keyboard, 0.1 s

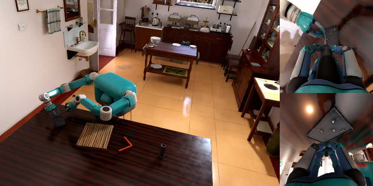R -691 1242 1649, 49 86 -13, 77 -36 53, 0, tips 0 -6 125, 6 0 124, 0 5 123, -6 0 123. L -570 1136 1615, -65 73 20, 36 6 93, 22, tips 0 19 123, 19 0 122, 0 -16 122, -16 0 122. Base. Camera 2069, 4 49 87, 100 -8 0

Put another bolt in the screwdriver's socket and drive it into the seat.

L> a4 f3 w2 x15
